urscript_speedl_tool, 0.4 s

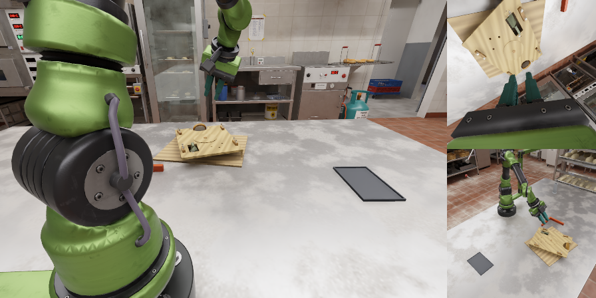R -34 109 629, -27 83 48, -93 -35 8, 20. Camera 314, -1 43 90, 100 1 0

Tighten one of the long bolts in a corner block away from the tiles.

speedl(in_tool([-0.120, -0.037, -0.018, 0.41, 0.61, -0.41]), a=5)
rq_move(227)
